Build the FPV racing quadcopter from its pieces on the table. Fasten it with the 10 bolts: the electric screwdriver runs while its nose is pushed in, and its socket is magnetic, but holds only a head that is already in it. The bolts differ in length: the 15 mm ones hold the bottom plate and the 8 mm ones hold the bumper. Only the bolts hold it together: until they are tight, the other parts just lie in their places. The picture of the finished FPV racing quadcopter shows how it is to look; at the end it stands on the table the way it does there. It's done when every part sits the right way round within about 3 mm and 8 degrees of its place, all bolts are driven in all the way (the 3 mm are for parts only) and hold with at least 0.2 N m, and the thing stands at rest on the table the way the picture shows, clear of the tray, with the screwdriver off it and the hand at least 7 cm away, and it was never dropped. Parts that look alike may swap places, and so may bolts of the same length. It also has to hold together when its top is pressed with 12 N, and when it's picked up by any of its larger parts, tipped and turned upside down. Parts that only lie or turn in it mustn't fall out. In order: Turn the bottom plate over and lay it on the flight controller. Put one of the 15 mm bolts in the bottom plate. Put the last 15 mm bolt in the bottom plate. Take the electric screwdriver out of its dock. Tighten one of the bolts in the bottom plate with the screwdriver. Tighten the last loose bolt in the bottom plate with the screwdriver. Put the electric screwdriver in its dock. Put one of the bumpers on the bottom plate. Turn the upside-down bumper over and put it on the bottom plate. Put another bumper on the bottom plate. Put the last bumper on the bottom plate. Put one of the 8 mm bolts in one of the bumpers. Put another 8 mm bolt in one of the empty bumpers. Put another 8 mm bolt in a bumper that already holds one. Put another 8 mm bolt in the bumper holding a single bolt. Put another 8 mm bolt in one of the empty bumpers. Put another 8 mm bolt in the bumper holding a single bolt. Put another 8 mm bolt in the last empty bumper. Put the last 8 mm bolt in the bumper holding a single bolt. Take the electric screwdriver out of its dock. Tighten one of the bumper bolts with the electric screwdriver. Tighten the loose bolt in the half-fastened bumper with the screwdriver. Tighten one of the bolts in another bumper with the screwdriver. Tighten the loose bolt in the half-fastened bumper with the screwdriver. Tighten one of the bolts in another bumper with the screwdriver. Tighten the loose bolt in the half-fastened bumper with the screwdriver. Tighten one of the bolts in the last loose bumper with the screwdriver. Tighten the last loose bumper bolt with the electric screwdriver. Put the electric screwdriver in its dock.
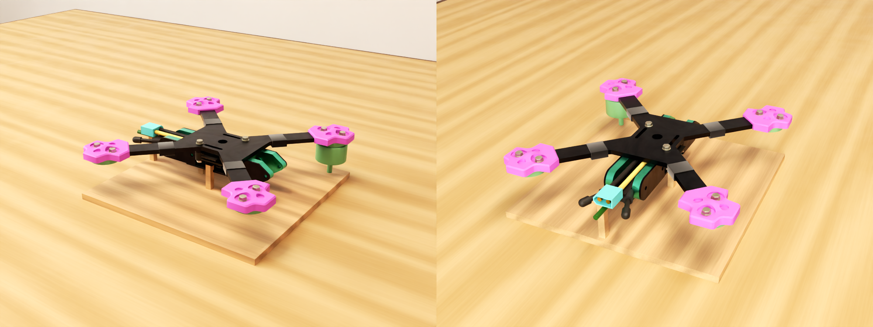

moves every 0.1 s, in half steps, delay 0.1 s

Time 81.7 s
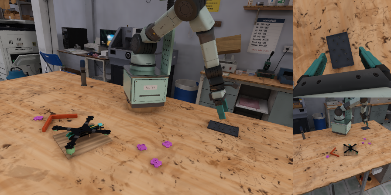C522 R606595444536591479451499413094e540476438

R512502508
hold
hold
hold
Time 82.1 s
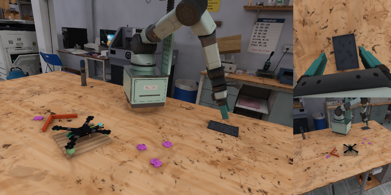C522 R609595446537591480454500411094e541477437

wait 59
R502500502500498500500
R504496501502494500500
R509494502505490497500
R515492505509484496500
R520494508511476494500
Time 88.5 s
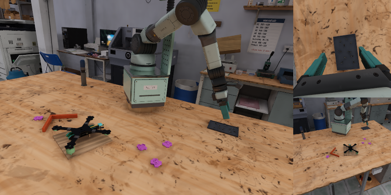C522 R610595446539591483457501410094e540477437

R522496508511472492500
R522500506512468487460
R522504506512468487460
R517506505511468485460
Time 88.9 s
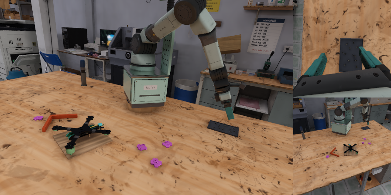C522 R614594448547588501478512403084e538478435

R518506509511468484460
R513506504509470482468
R511506504507470482500
R509506504506470480500
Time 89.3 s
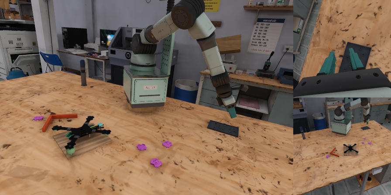C522 R618595449553583516499519402034e536482432

R507506505506470478500
R502506502505470476500
R502508502505470476500
R500510500505472476500
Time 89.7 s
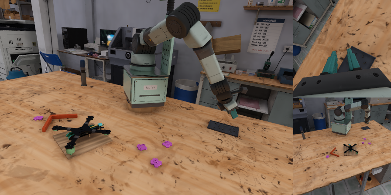C522 R619596450560574531523521405030e531491426

R496510501503474475500
R492512500503474473500e473556477
R489514498502474471500
R487516496502474471500e481554486
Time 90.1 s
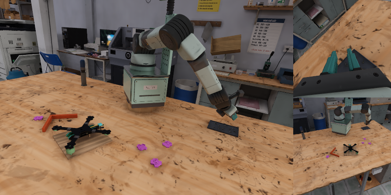C522 R619599450564562545545517412030e526502420

R483520497502476469500
R483520497500478471500
R483522497501482475500e493548495
R485520499500486480500
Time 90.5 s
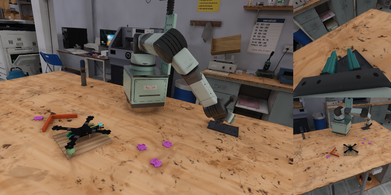C522 R615603450567546559564505423030e521516417

R490516500501490485500
R494510499500494492500
hold
hold
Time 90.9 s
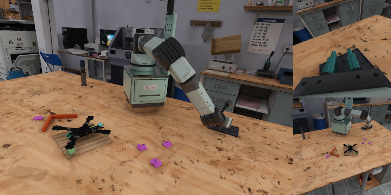C522 R613606450567539563569500428030e520521417

R500500500
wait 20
R500500500500500500479
R500502500
R500506500
R500510500500498500500
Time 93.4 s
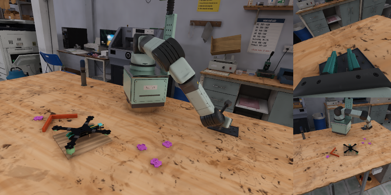C522 R613606450567539563569500427016e520521417

R500510500
R500510500
R500510500500498500500
R502510502
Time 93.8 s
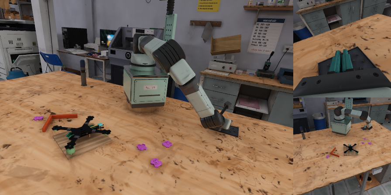C522 R613608450566539564570500428009e521523417

R502508502
R500508502
R498506500
R500506500
